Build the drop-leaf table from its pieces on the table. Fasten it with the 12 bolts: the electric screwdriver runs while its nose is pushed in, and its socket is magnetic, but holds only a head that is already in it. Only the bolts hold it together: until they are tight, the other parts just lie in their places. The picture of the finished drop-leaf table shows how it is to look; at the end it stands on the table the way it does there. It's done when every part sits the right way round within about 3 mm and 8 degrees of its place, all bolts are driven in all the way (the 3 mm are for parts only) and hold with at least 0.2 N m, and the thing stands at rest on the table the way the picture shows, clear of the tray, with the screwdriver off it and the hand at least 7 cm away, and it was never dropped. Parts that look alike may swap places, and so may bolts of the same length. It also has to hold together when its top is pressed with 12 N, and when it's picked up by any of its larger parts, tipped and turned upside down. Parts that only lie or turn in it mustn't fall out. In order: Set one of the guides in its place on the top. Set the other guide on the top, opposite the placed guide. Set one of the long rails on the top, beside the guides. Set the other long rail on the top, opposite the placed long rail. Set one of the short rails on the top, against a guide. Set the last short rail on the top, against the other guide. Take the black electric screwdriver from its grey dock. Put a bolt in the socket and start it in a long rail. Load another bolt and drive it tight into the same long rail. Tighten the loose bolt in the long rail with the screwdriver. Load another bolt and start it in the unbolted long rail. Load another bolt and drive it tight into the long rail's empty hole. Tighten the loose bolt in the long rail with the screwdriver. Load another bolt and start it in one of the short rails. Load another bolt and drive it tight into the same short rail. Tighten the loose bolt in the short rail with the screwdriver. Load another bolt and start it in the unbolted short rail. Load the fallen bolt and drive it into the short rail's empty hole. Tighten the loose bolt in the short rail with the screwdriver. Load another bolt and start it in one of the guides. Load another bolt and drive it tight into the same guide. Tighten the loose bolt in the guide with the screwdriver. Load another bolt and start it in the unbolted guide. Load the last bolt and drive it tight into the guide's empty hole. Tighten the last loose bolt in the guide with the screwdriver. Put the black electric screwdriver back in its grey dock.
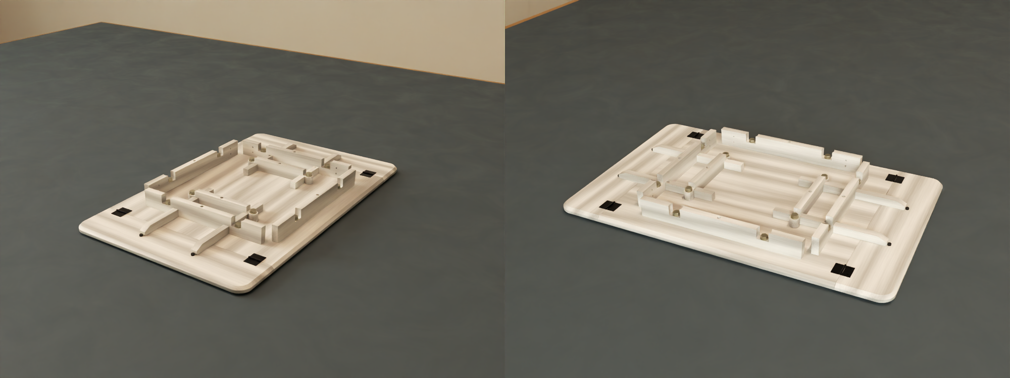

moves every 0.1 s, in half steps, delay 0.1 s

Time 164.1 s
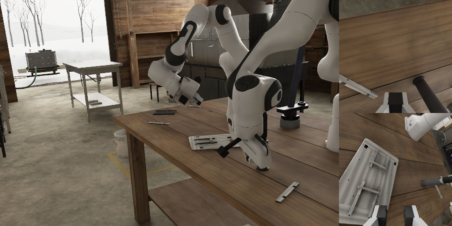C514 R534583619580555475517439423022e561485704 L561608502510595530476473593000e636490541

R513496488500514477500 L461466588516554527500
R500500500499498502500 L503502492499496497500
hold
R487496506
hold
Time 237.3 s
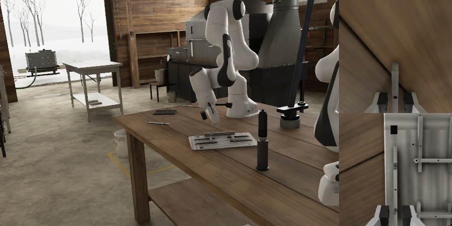C514 R554618636531595501504500400017e577480700 L622632445501600501401501515013e660498515

hold
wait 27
R500498500498504499500 L500498500
R498496499497514497500 L500492500
R494490500496528494506 L500482500
R492482499493544489500 L500470500
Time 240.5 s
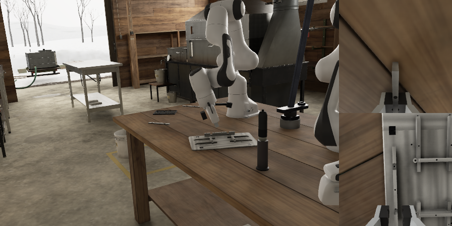C514 R554618636532595498499499400017e577480700 L622631445501600501401501515006e660497515

R491476497491560484500 L500460504
R488472498489572477500 L500450511
R486470497490576469500 L497444525502498501500
R486468497490574462500 L492440544
R485468499493572457500 L490442560502496501500
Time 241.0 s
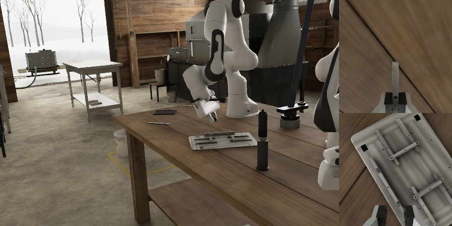C514 R551611635539587470445497417023e578477706 L622620448501600501401501515006e663490522

R485468499492568452500 L486442572504496501500
R486468497494564447500 L486444578506496500500
R485466499494560440500 L484444579506494500500
R485466499496556437500 L483444581506494500500
R485466499495550432500 L482444583506494500500
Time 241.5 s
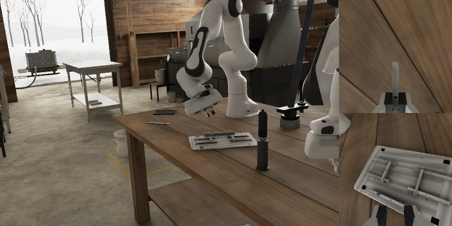C514 R548603635545565439411529465023e577475712 L619605467499600503401499510006e666477540

R485468499497544428500 L479446586506492500500
R485468501496540424500 L478448588508490501500
R485466501497534422500 L476450589509490503500
R484466503496528419500 L476452589509488503500
R487468500497522422500 L475454591512486502500
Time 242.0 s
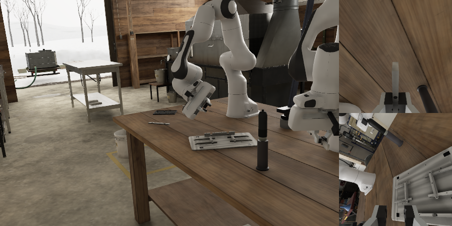C514 R544593634548532418442581497023e570476714 L613590489497600508400497502006e670469563

R492472493496516430500 L473454590514486503500
R501478481496510443500 L470456591514486503500e522500574
R512486468497506463500 L468458593516484502500
R520492456497502480500 L469462591516482502500
R524498453499500491500 L467464590518480502500
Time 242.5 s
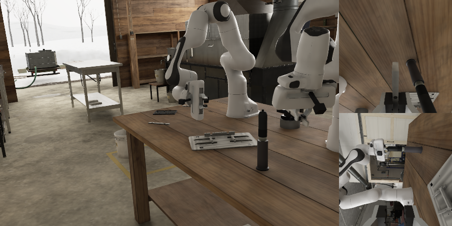C514 R542587630545503411495600501023e563480713 L606579513493598517401495487006e677468583

R521502461 L463468589520478503500
R517500472 L460474590521478501500
R510502485 L460478592523476502500
L459480594525474501500
L456482595528472500500
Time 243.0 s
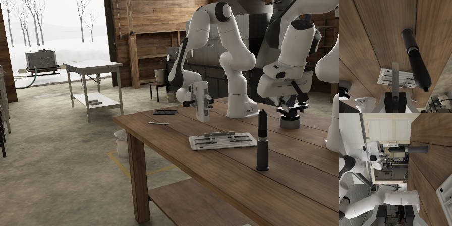C514 R547586621545500411499600500023e563481710 L597571537487594531406498466006e684470594

L456484595530470498500
L456490595532468499500
L457496593535468498500e498500499
R500500500 L456500590538468495500
L451504591541466492500
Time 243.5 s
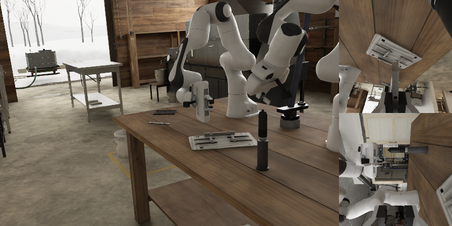C514 R547586621545500411499600500023e563481710 L586568562477584550420512442006e687471596

L451510591547464489500
L452514589550464486500
L453516587553466483500
L455520586556468480500
L457526582557468478500
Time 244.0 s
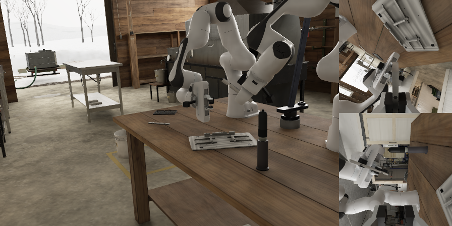C514 R547586621545501411499600500023e563481710 L573571585467562571445548432006e679469588

L456532580560470475500
L458536578564474470500
L460540575569478468500
L464540570567482469500
L469538561562486470500
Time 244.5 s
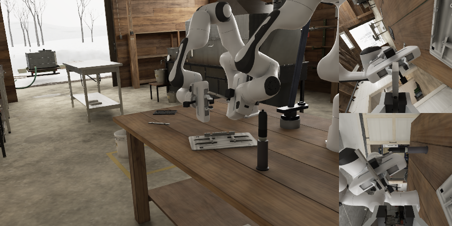C514 R547586621545501411499600500023e563481710 L562579607458527587478590462006e657472570

L476530549552492474500e417554431
L484524532536496483500
L490514515521496491500
L495506507
L497502501
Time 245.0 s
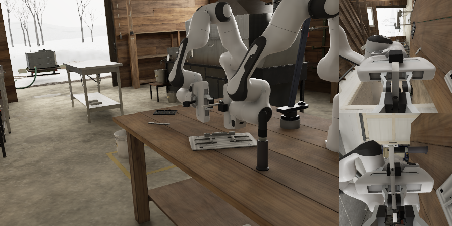C514 R547586621545501411499600500023e563481710 L557586618454499589498600499006e638483555

hold
hold
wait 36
R501500498
R502500494
R506500489
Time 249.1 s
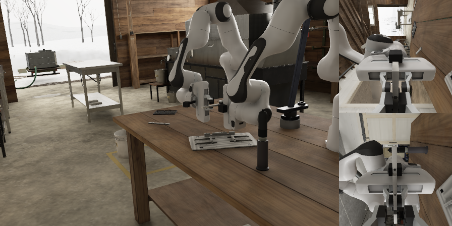C514 R547586621545501411499600500023e563481710 L556587618454499589498600500006e637483555

R507500486
R510500480497500501500
R511500476
R512498474
R509498476
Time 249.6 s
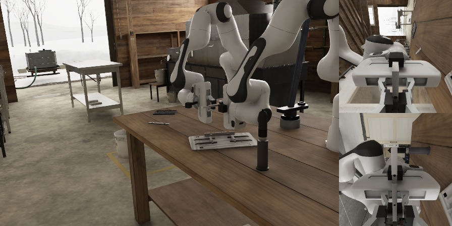C514 R549587616545500411499600499023e563482708 L556587618454499589498600500006e637483555

R509500482
R506500489
R502500494
hold
hold
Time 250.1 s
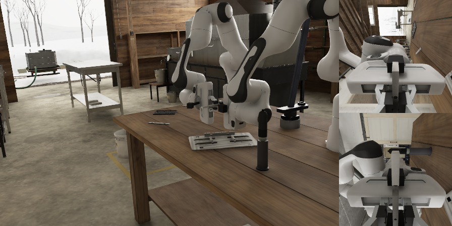C514 R551586612545500411499600499023e563483706 L556587618454499589498600500006e637483555

R500500500500502500478
hold
hold
hold
hold
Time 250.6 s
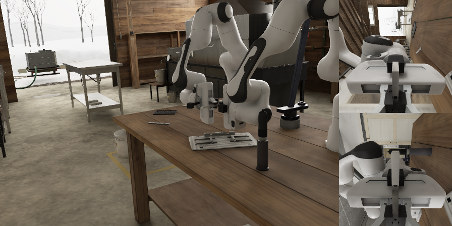C514 R551586612545500410499600499006e564483706 L556587618454499589498600500006e637483555

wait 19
L500500500500500500515
hold
hold
hold
hold
hold
hold
L502500494
L507500488
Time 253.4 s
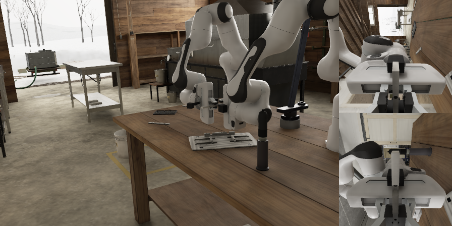C514 R551586612545500410499600499006e564483706 L556587618454499589498600500021e637483555

L512500474
L519498466
L526496458502502501500
L535492457
L549486465504502500500
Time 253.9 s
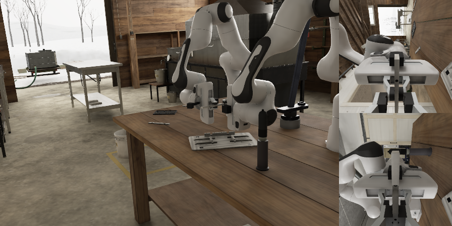C514 R551586612545500410499600499006e564483706 L560586611454499589498600500021e641482554

R500500500499498502500 L563476474507504498500
R501502498501498509500 L577472475507506498500
R501506496501500520500 L585474472509506499500
R505512493503498539500 L588482464509506499500
R505520491504494557500 L586492453509506499500
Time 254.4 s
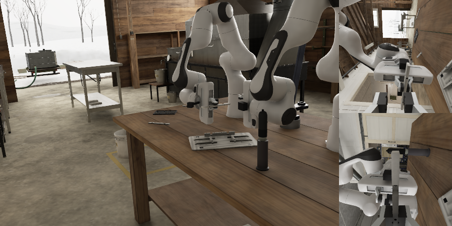C514 R551587612545503411491600499006e564482706 L578581602456495590500600505021e652475559

R507524486504488570500 L582502441506506500500
R508528484506484577500 L576510434
R508528484508478582500 L571518430504504501500
R507528486509474580500 L566522426
R509530486509468578500 L561526422
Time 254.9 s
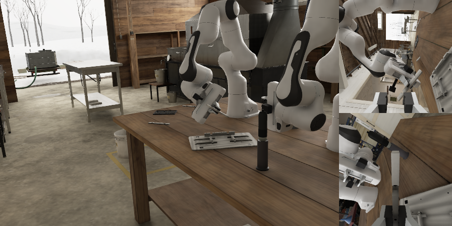C514 R553594609544535417433574496006e572479705 L599581587459491591500600510021e659474554

R508530484510464576500 L553526419
R510530485513458573500 L548526417500502500500
R510530485515452569500 L540524415498500499500
R510528485516448566500 L530520413494500500500
R507528486517444564500 L517512414491498501500
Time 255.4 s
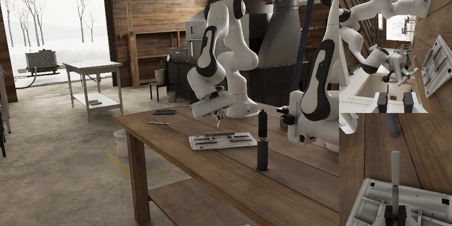C514 R555602605534569437407517468006e577480700 L613588565458491590500599510021e662478540

R507528486519442558500 L500500425490496503500
R507528486520438554500 L485492441490496503500
R509528486522434549500 L480488461491496501500
R509528486524432545500e533516463 L484488475494496500500
R509528488526432539500 L490492488497498501500
